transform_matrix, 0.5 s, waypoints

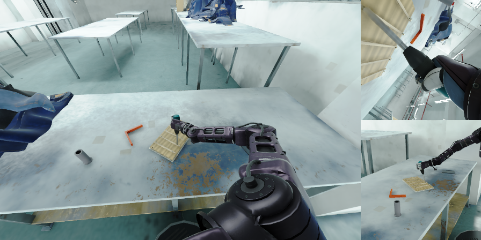R 576 -332 160, 79 -55 -28, 55 83 -7, 0, tips 14 38 101, 18 44 103, 4 39 102, -10 43 102, -22 50 91. Base. Head -34 44. Camera 118 -49 694, 59 -40 -70, -56 -83 0
matrix: -0.273 0.553 0.787 0.576 0.099 0.830 -0.548 -0.332 -0.957 -0.072 -0.282 0.160; gripper: 0.000; thumb: 0.014 0.038 0.101; index: 0.018 0.044 0.103; middle: 0.004 0.039 0.102; ring: -0.010 0.043 0.102; little: -0.022 0.050 0.091
base: 0.000 0.000 0.000
head: -0.594 0.776

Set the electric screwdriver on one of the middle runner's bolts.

matrix: -0.358 0.547 0.757 0.588 0.160 0.834 -0.528 -0.339 -0.920 -0.068 -0.386 0.155; thumb: 0.018 0.056 0.092; index: 0.017 0.027 0.094; middle: 0.004 0.038 0.101; ring: -0.010 0.044 0.102; little: -0.022 0.049 0.091
